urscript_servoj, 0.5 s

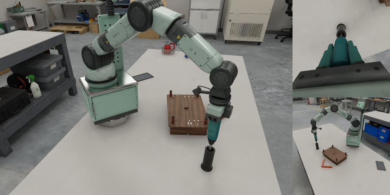R joints -22 50 7 77 -7 53 4, 529 231 206, 1 1 -100, -46 89 0, 36. Camera 920 -245 697, -76 39 -52, 46 89 -2
servoj([-0.3847, 0.8671, 0.1239, 1.3359, -0.1159, 0.9302, 0.0620])
rq_move(156)

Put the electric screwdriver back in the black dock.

servoj([-0.3887, 0.9272, 0.1168, 1.3472, -0.1221, 0.8584, 0.0668])
rq_move(255)
